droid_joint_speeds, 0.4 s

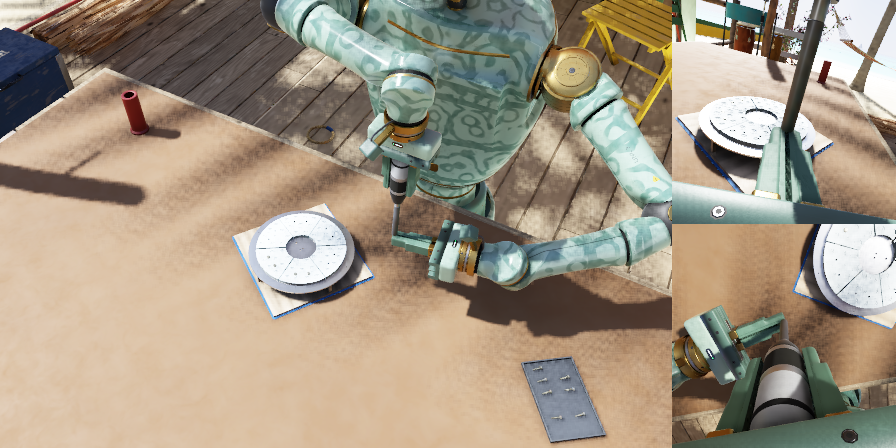R joints 136 0 -101 82 155 -103 108, 472 63 259, 0 1 -100, 1 -100 -1, 33. L joints 66 59 -79 113 -20 31 -117, 470 74 116, 15 -99 -7, -99 -15 0, 1. Torso joints 203. Base. Camera 1157 340 976, -57 -34 -75, -51 86 0

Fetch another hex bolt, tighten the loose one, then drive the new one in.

[0.02, 0.00, 0.01, -0.02, 0.03, -0.03, 0.00, 0.79, 0.00, 0.00, 0.00, 0.00, 0.00, 0.00, 0.00, 0.97, 0.000, 0.000, 0.000, 0.000]
